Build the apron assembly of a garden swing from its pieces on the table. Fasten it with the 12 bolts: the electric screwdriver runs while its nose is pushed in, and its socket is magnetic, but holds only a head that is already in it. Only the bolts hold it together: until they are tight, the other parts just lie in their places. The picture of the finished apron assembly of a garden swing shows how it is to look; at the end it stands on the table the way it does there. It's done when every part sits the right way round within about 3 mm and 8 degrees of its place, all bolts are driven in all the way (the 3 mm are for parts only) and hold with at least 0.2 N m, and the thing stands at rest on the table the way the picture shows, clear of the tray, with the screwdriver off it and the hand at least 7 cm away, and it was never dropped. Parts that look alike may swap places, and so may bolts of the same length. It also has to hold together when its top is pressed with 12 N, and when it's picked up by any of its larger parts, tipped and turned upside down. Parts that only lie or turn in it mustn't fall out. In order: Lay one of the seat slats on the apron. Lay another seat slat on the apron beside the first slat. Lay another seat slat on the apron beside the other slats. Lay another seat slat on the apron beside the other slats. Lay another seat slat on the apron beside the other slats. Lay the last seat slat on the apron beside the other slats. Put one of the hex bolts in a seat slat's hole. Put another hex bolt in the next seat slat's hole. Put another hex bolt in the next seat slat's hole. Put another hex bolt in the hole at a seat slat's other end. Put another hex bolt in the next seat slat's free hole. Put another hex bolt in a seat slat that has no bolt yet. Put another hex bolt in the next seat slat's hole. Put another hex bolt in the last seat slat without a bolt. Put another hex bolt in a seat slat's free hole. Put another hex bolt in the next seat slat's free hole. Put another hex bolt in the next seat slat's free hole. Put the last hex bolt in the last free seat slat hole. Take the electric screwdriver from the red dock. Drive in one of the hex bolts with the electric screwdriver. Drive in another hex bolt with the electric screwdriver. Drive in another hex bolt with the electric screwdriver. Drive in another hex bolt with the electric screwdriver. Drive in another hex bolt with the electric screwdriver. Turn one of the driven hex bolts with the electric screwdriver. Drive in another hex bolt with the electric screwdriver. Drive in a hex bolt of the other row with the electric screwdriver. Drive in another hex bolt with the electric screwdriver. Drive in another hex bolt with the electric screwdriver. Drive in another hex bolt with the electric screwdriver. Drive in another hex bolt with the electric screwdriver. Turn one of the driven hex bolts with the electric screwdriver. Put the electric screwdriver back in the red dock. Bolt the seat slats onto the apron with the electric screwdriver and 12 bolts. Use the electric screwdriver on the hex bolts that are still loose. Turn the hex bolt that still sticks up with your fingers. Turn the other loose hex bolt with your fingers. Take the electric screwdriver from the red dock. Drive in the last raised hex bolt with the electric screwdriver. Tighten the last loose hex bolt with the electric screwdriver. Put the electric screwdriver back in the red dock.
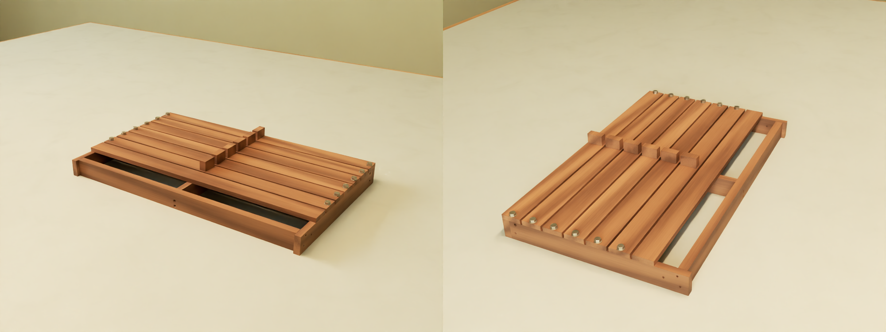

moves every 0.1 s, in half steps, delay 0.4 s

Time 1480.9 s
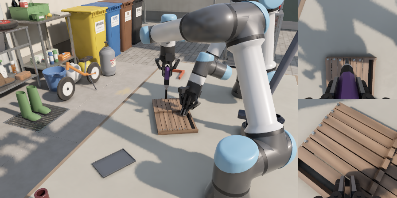C528 R541662519465590473438500578009 L522629565499600502600501508028

hold
hold
hold
hold
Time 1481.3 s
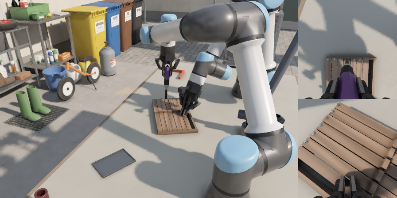C528 R541662519465590473438500578009 L522629565499600502600501508028

hold
L500508500
L500498500
L500486500
